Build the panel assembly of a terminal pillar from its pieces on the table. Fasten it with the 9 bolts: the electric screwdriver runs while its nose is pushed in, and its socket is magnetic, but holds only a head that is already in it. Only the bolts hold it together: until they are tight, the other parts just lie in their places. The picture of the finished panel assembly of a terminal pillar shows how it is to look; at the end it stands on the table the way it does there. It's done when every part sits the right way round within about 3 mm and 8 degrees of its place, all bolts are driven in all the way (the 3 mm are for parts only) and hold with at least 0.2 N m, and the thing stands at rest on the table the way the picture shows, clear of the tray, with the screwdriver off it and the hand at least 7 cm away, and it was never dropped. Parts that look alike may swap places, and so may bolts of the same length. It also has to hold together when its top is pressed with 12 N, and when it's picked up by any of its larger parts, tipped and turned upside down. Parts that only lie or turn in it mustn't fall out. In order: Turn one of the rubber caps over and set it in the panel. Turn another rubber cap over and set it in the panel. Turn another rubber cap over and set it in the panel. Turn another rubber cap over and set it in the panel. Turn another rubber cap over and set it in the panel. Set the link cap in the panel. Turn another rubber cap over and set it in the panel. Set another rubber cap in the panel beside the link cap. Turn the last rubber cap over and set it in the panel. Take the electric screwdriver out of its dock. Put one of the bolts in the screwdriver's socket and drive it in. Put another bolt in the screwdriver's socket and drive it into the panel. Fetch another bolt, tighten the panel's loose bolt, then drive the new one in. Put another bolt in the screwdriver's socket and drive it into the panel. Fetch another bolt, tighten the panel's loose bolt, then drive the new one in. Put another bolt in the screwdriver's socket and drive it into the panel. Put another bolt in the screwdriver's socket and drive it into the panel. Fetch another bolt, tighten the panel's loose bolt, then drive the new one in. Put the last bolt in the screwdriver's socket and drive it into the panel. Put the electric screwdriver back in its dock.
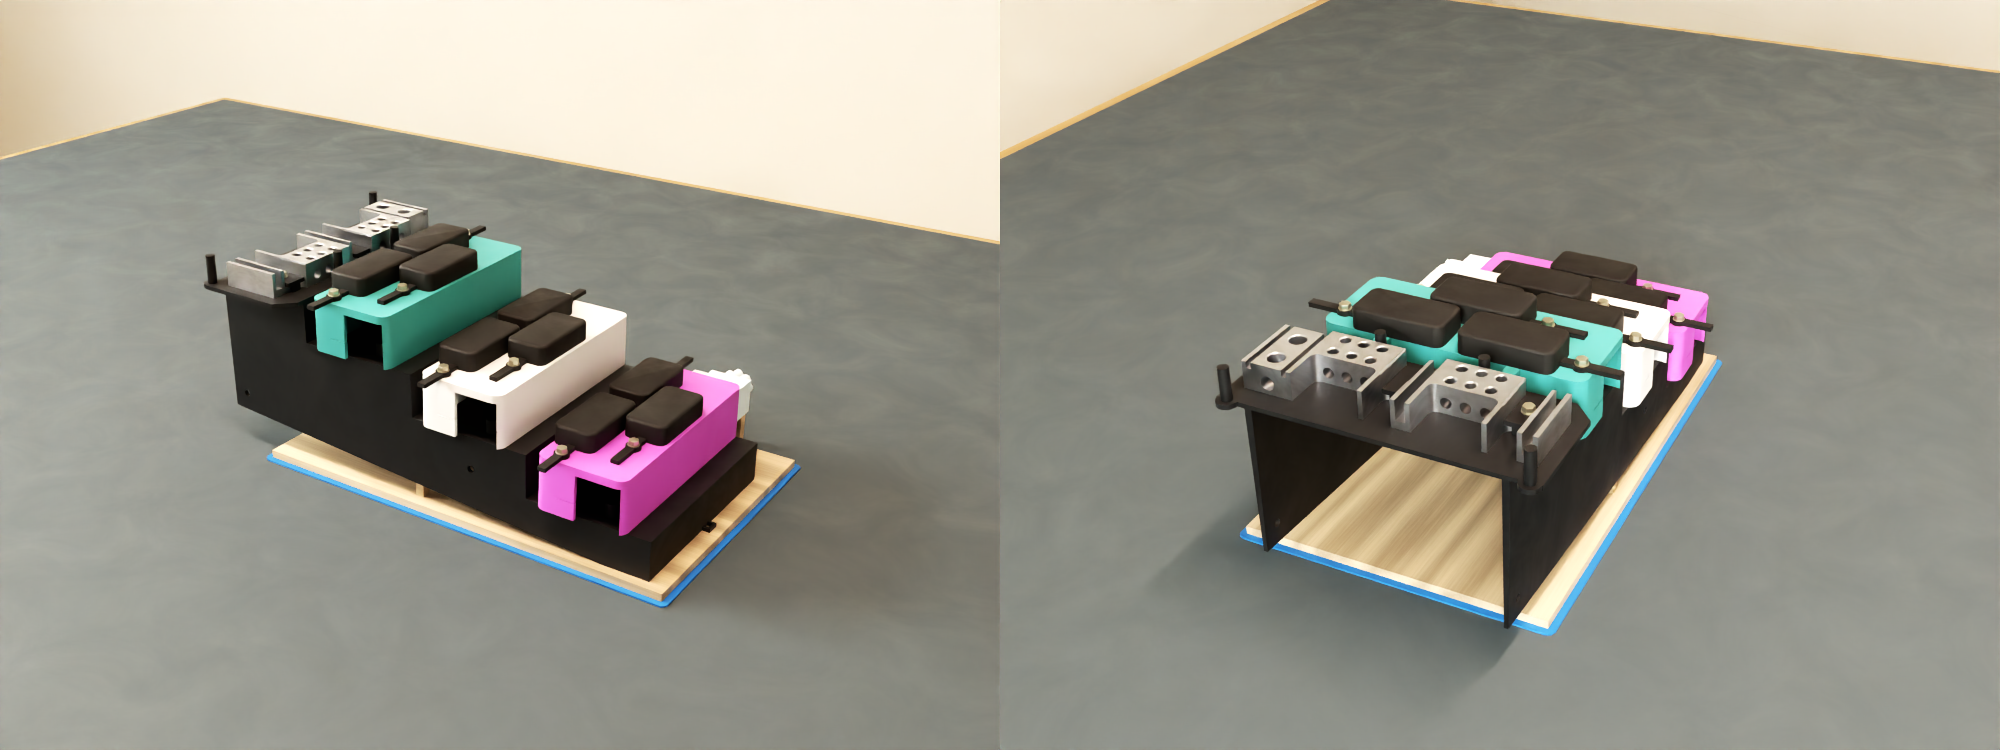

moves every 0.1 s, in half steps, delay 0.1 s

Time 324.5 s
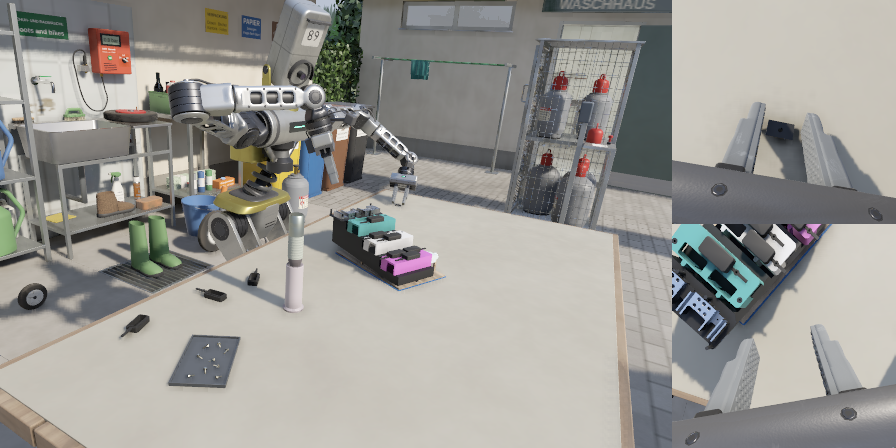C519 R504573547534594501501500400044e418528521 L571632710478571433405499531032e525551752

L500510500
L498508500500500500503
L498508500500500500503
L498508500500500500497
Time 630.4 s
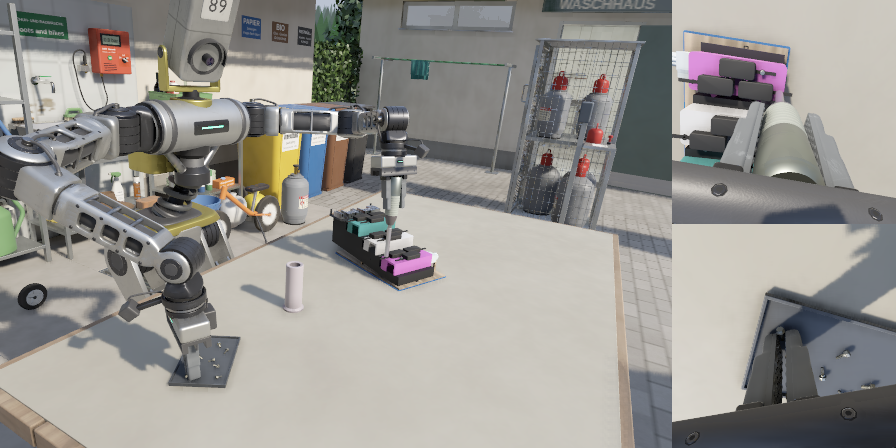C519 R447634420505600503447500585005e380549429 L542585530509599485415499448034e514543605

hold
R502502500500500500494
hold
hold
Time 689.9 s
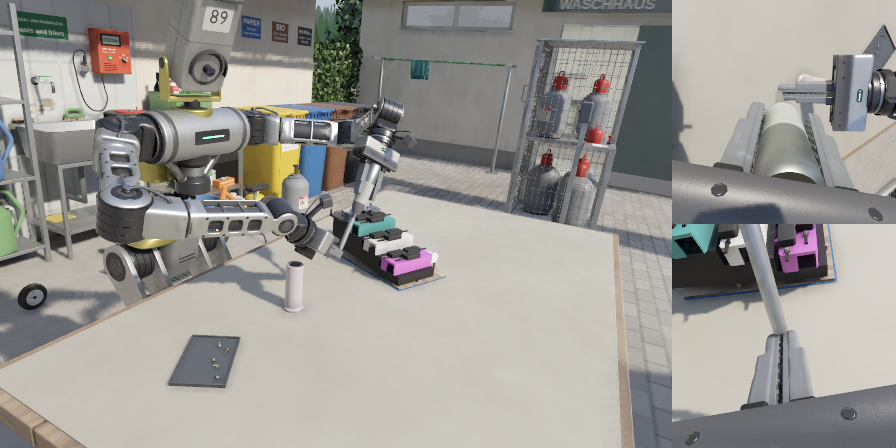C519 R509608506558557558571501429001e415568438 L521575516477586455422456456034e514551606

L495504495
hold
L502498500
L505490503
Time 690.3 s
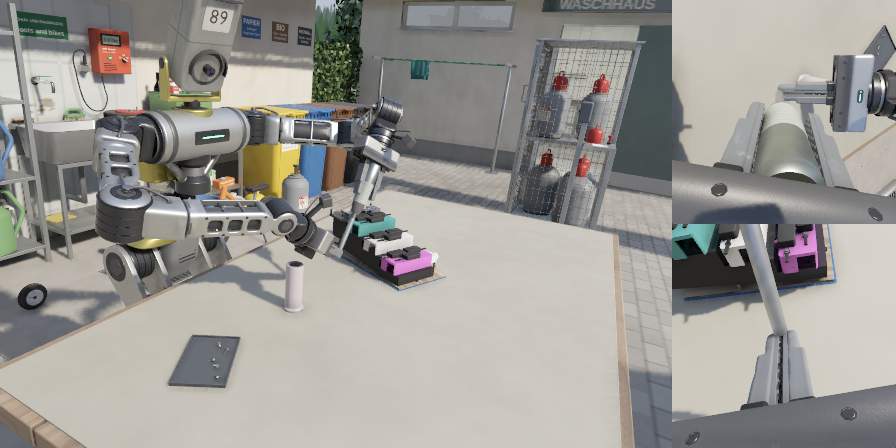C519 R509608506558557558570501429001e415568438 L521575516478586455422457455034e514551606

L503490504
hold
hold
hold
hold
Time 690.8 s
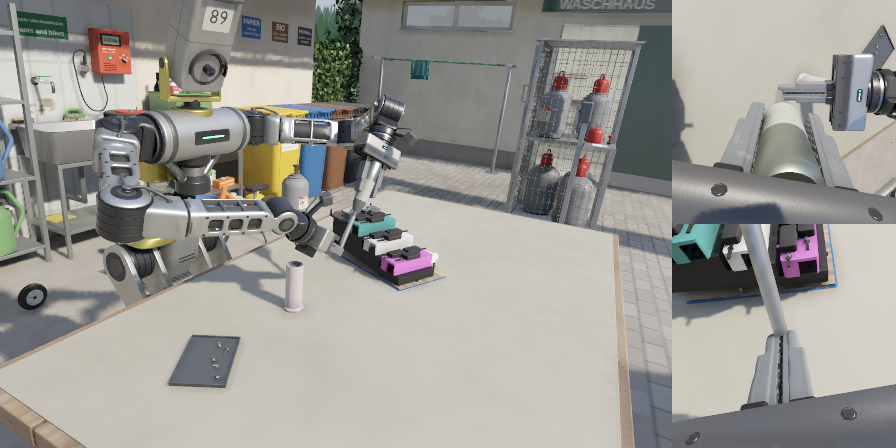C519 R509607507558556559571501429001e415568438 L522573516477586455422456456034e514550606

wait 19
R500502502500500500514
R500502502500500500511
R500500500
R495496495 L505488503
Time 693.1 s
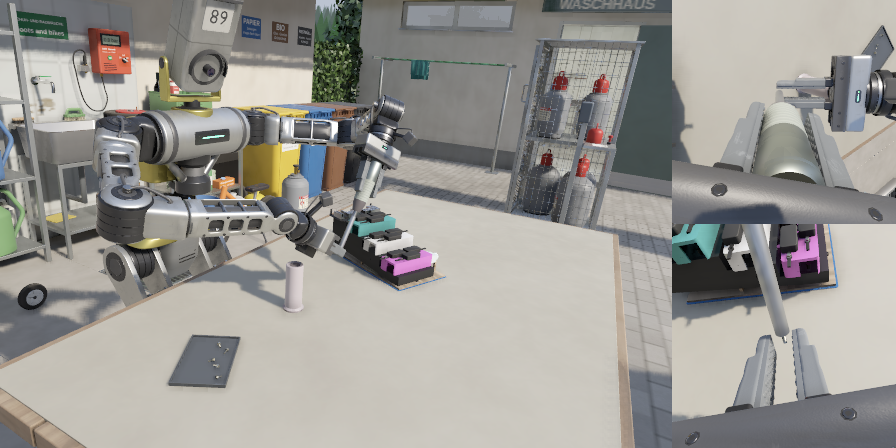C519 R509607507558556559571501429012e415568438 L522573516478586454422456456034e514550606

R490490490 L507478507
R487488486496500503500 L506478509502500500500
R487490482495498505500 L506486513504500497500
R479488471489496506500 L509492527507500493500
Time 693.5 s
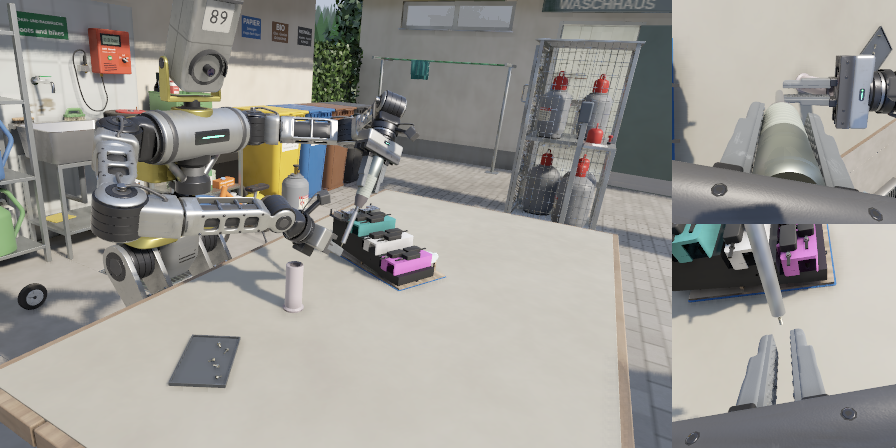C519 R507605505558557558571501429012e413567437 L523570517478586455422457455034e514549606

R464482458481496510500 L514492542514500485500
R453478444476494513500 L519490562520498478500
R447478432473492517500 L522492577524498475500
R443482423471492518500 L521502582526500475500
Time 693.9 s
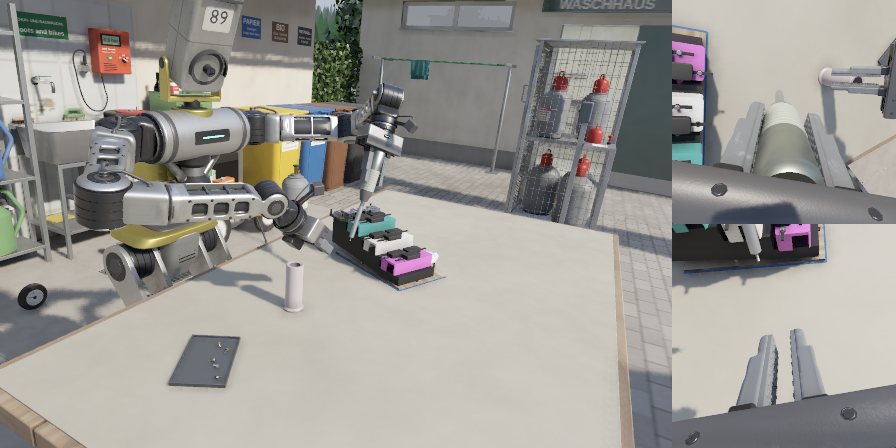C519 R500602496552568552573497432012e408560434 L526569526488592464418470451034e513545610

R442488419471492520500 L518510574524500477500
R442498417471490520500 L512516557521500482500
R442506417469490520500e468470492 L510516543514500485500
R440518417471490521500 L507516525509500492500
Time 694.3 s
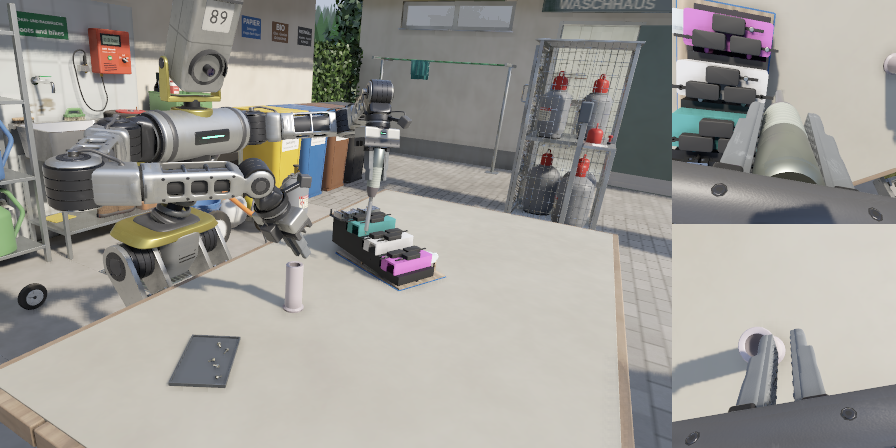C519 R488599478539584538578492438012e399553430 L530571542505598481415494448034e512543618

R441526419471488521500 L502514510504500497500
R443534421473488521500 L498508502
R443538423473490521500 L498502500
R442544427475490521500
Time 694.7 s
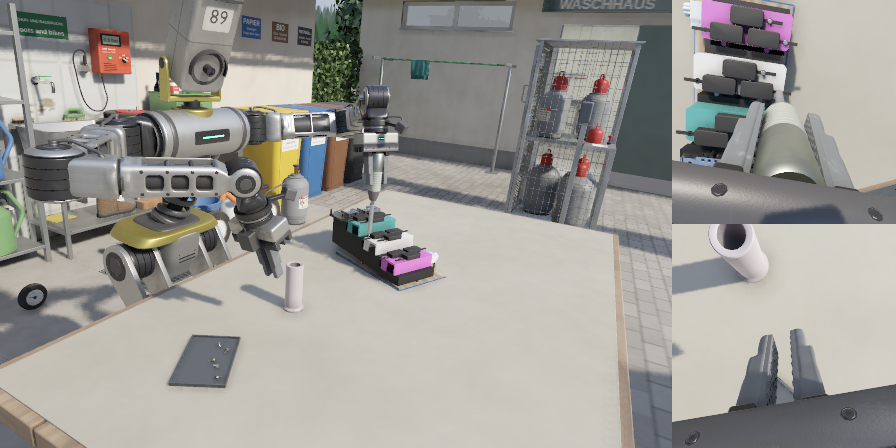C519 R475604460522595521584492447012e393550429 L531574546508598485415499448034e511544620

R444550429477490520500
R449554434479492520500 L500498500
R453558444479492518500e494504499
R461552454482492515500
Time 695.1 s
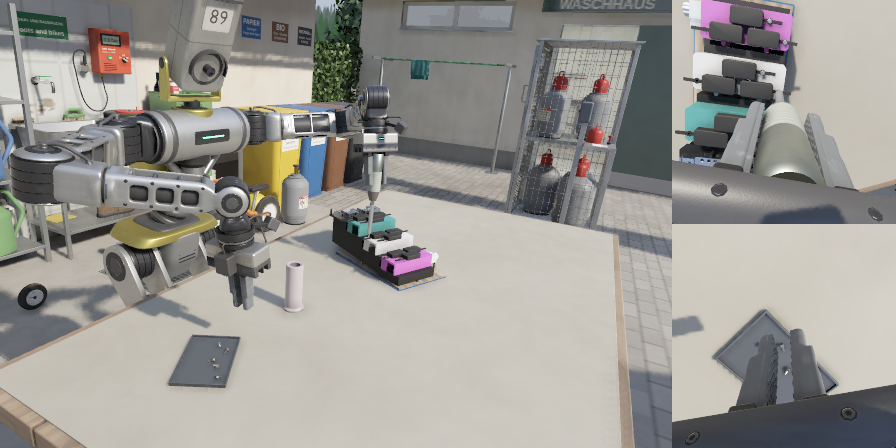C519 R463615445506600505589497454012e389551429 L531574546508598485415499448034e511544620

R471542465488494510500
R482532479493496507500
R492524491
R499512496
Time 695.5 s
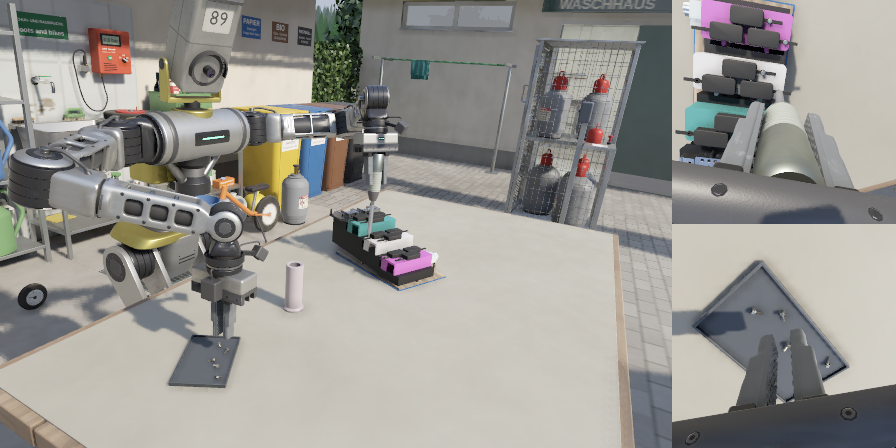C519 R456625437497600496591501458012e388553429 L531574546508598485415499448034e511544620

hold
hold
hold
hold
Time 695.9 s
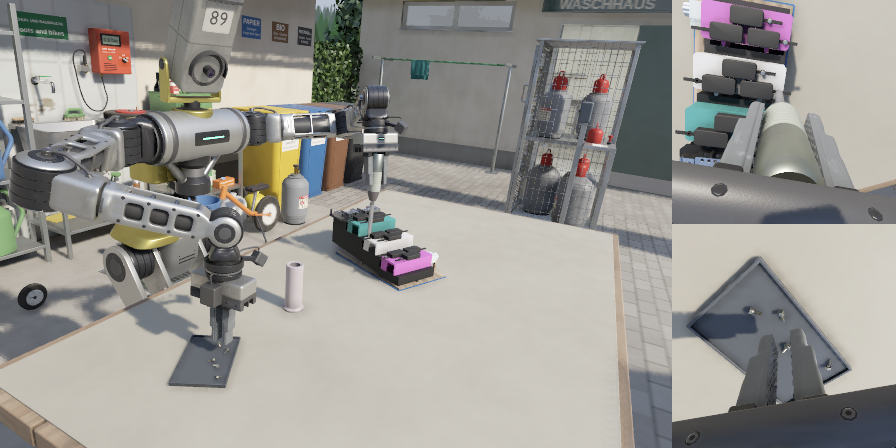C519 R456627436497600496591501459012e388553429 L531574546508598485415499448034e511544620

hold
hold
hold
hold
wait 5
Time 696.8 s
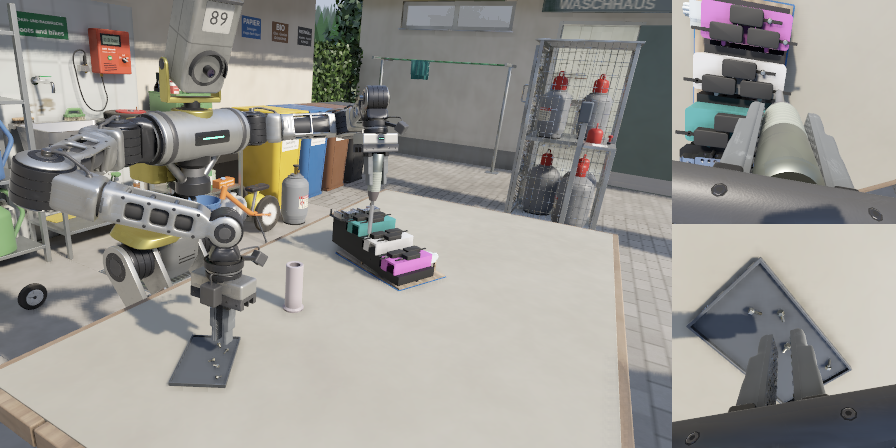C519 R456626436497600496591501459012e388553429 L531574546508598485415499448034e511544620

hold
hold
hold
hold
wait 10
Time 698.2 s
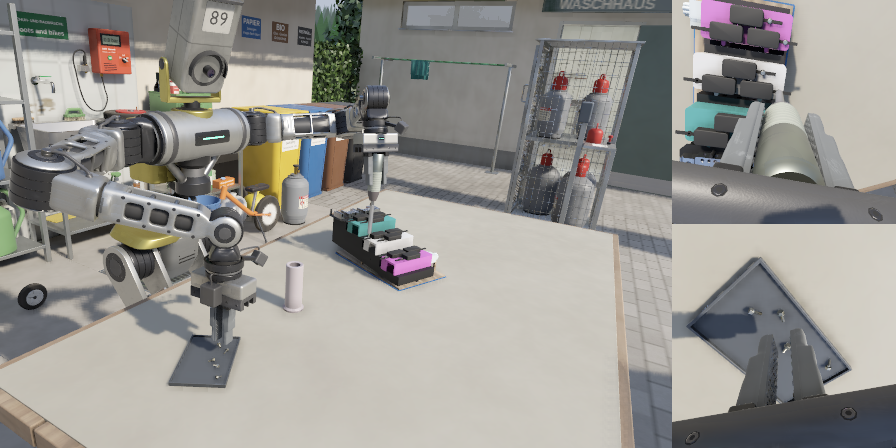C519 R456626436497600496591501459012e388553429 L531574546508598485415499448034e511544620

hold
hold
hold
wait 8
R500504500500500500503
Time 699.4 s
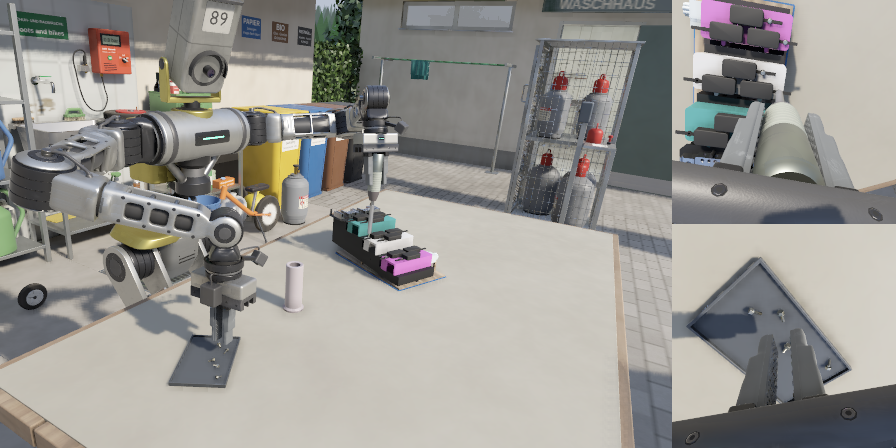C519 R456626436497600496591501459012e388553429 L531574546508598485415499448034e511544620

R500510500 L498500500
R500518498498498500494 L498502502
R500524500498496500500
R500526500500494500500 L500500500
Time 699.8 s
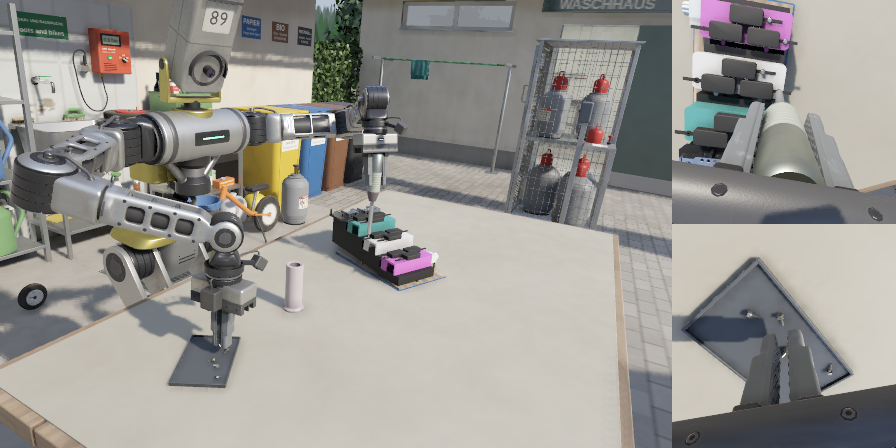C519 R456629436497600495591501459009e389554429 L531574546508598485415499448034e511545620

R500520500 L500500498
R500514498 L500500500
R502510498 L500500502
R502508500 L500500502
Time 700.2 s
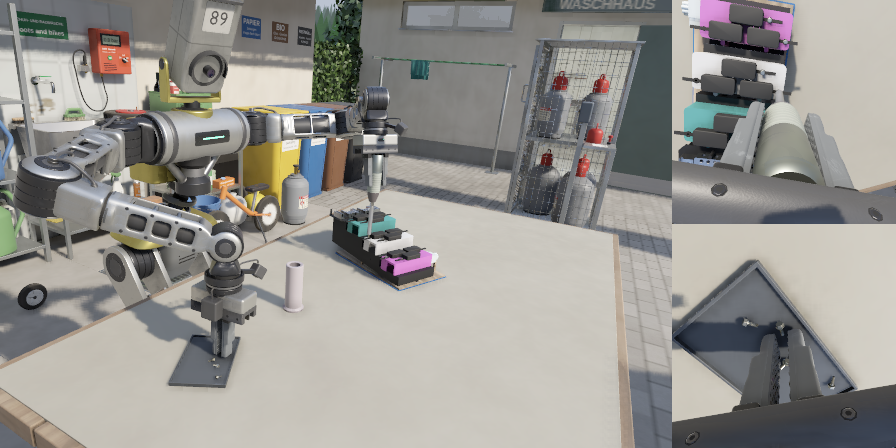C519 R456633436497600495592501461009e390556429 L531575546508598485415499448034e511545621

R500506500 L500502500
R498504498 L500502500
L500502500
L500502500
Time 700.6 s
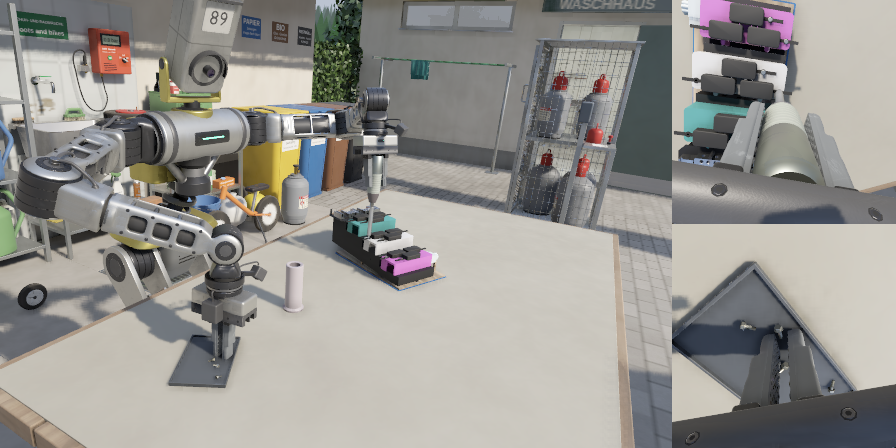C519 R456634436497600495592501462009e390556429 L531575546508598484415499448034e511545621

hold
hold
hold
hold
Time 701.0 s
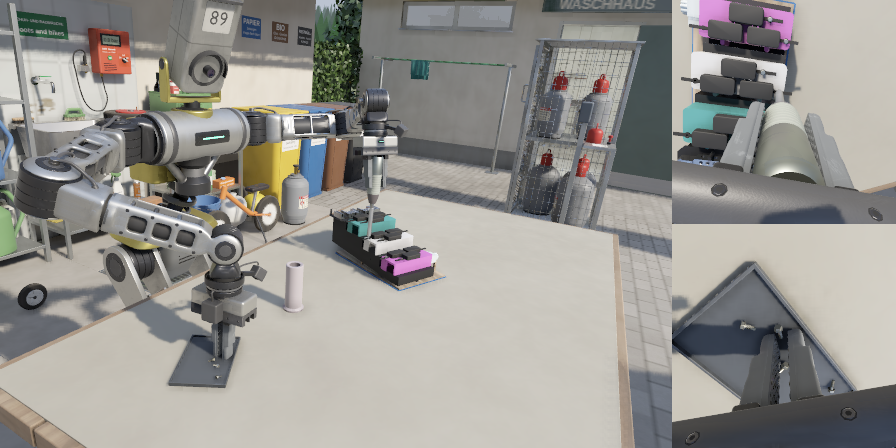C519 R456634436497600495592500462009e390556429 L531576546508598484415499448034e511545621

hold
hold
hold
hold
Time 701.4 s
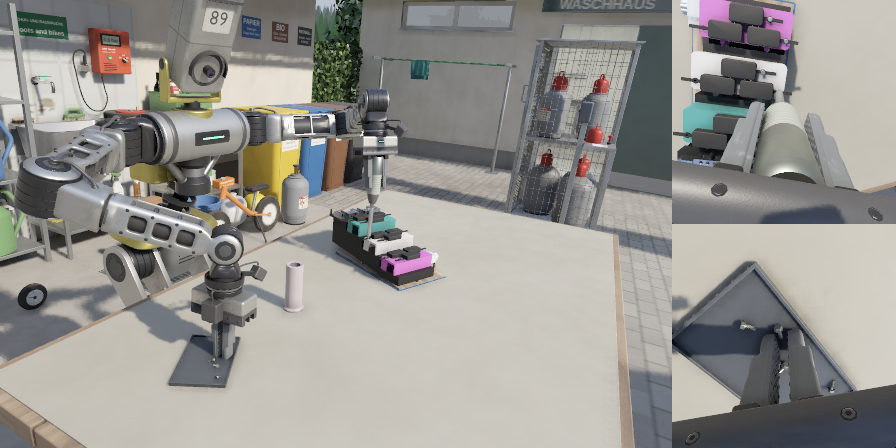C519 R456634436498600495592500462009e390556429 L531576546508598484415499448034e511545621

hold
hold
hold
hold
